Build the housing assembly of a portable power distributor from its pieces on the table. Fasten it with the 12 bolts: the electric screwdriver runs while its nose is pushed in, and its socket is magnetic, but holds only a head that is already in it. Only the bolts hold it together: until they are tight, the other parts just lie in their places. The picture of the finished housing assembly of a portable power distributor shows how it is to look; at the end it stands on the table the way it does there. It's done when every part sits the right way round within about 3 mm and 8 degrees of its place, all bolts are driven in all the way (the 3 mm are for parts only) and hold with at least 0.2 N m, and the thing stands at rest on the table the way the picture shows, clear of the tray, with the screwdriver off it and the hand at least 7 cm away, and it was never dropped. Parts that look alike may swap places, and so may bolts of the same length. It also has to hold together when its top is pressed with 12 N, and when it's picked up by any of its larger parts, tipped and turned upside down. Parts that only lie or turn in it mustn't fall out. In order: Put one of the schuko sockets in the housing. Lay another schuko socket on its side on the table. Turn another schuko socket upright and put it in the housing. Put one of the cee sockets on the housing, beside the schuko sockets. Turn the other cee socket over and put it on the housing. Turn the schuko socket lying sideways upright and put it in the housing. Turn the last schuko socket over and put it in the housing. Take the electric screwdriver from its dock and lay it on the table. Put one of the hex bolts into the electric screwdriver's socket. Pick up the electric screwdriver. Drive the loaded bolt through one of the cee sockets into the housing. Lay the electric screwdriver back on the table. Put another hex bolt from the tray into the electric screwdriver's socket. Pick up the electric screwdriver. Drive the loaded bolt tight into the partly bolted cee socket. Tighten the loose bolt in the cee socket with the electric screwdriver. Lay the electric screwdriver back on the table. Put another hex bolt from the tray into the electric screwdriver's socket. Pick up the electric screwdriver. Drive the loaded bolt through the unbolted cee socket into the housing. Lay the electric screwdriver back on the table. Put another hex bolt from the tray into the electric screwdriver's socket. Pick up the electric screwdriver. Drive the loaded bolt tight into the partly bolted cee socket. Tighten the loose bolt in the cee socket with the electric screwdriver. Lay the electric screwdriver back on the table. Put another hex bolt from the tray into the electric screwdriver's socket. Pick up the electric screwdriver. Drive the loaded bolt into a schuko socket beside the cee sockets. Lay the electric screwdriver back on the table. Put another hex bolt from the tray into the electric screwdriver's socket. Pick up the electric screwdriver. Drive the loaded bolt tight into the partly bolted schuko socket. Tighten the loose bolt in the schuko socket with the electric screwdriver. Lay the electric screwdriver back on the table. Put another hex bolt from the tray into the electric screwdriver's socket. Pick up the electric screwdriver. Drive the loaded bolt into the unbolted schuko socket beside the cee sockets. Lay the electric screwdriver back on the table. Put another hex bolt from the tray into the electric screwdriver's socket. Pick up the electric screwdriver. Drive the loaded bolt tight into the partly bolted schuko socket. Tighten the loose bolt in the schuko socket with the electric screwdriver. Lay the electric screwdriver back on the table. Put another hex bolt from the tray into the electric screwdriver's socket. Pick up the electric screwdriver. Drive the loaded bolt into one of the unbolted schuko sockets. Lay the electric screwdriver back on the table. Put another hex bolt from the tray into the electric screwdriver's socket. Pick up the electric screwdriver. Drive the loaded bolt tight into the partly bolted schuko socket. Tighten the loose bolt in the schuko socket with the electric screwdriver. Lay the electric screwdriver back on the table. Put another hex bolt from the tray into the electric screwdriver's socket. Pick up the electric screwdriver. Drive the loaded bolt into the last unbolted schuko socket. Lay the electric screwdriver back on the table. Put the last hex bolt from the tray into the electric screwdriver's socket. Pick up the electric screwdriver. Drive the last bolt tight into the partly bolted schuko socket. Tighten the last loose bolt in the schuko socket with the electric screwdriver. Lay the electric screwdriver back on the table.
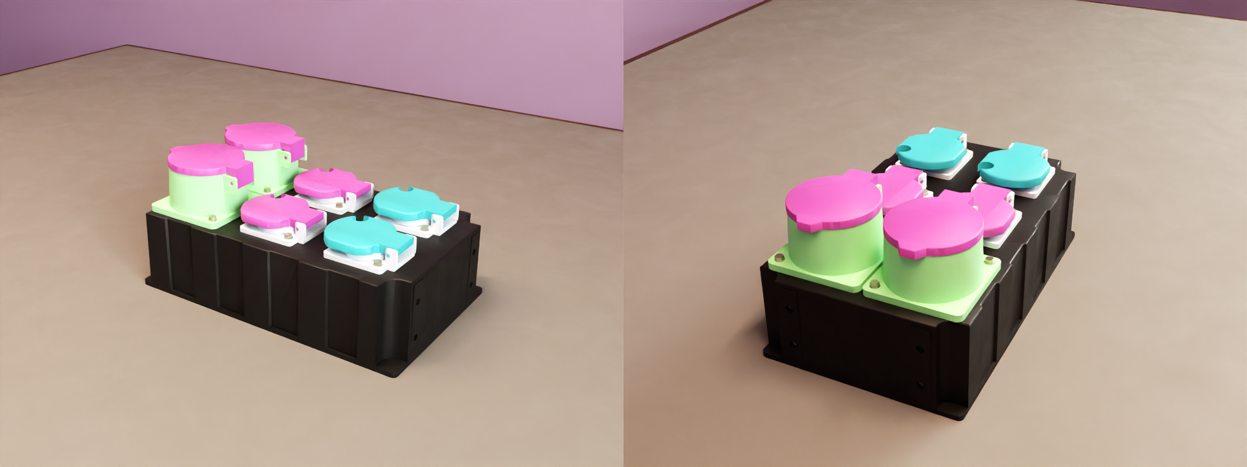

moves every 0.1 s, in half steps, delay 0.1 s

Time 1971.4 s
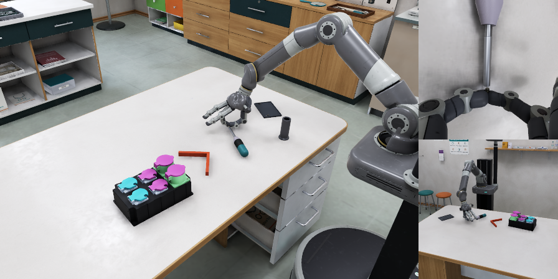C535 R522724599462592489411460476000t500489657i530614666m500507659r470612666e610597561

R502502494
R502502494499500502500
R502502494496500507500
R501500496497500510500
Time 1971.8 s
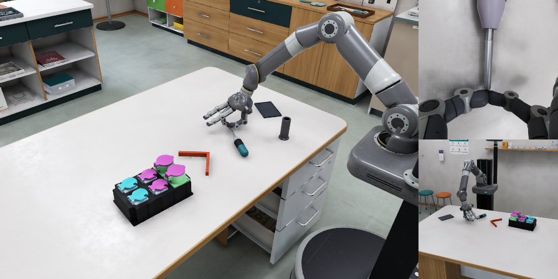C535 R523725598460591488412458476000t500489657i530614666m500507659r470612667e612597563

R501500498498500509500
R498500499498500506500
R497500497
R497500497
